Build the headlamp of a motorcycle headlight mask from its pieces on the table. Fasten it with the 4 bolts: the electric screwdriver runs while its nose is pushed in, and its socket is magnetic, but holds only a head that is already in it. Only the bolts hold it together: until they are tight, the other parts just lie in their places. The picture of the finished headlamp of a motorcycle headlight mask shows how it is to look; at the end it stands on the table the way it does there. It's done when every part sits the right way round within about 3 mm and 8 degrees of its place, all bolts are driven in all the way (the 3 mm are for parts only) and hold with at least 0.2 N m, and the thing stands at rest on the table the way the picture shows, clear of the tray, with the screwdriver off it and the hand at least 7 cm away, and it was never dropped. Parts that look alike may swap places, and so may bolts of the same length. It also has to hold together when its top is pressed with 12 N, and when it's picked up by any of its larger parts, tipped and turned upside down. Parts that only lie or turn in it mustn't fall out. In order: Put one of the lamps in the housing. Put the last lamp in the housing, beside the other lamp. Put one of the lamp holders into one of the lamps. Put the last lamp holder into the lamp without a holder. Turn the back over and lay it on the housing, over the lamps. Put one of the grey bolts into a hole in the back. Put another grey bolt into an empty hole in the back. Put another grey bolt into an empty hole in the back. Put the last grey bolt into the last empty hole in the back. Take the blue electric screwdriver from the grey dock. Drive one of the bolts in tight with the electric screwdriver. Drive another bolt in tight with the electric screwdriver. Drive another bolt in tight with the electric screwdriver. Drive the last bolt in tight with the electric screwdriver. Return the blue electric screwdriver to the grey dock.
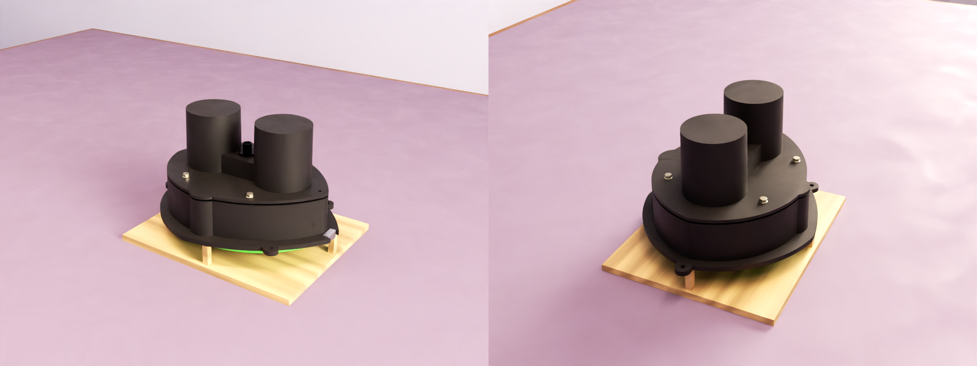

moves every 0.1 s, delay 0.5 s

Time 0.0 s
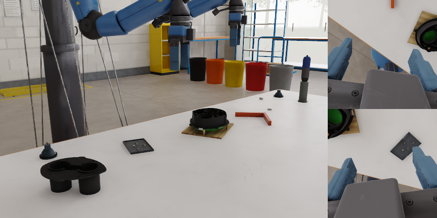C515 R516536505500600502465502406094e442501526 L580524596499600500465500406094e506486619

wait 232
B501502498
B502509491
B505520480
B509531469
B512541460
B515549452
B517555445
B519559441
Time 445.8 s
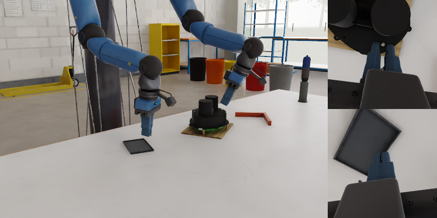C515 R489590502493599508539495592002e436511549 L561574545462591515538500592014e534497594

R525483516502474475500 L465503487498467513500
R525483517502474475500 L465505486499467512500
R526482519502476477500 L464506486499473510500
R526482519502479480500 L464508485498480507500
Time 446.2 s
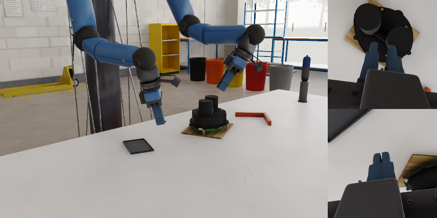C515 R501583510524596516497485599002e430513555 L554561541448585493495505600016e531502602

R520486515502485487500 L469508484499489504500
R513491509501491493500 L475507484
R506496504 L483506487
R502499501500499499500 L490504491
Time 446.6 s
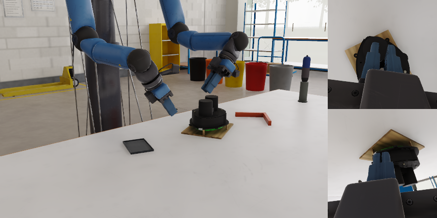C515 R512576517549581534454491588002e429513554 L539562536444575464448502585013e520510614

L493502493
L494501495
L496500497
L499500499
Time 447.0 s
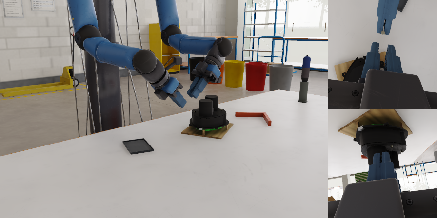C515 R520570523554571545436500577002e432512551 L527565529446572456437500577013e512512619

hold
hold
hold
hold
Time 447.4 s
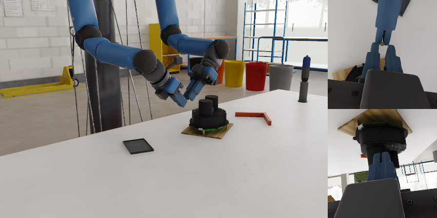C515 R520570523555570545436500577002e432512551 L524566526446572456437500577013e512512618

hold
hold
hold
hold
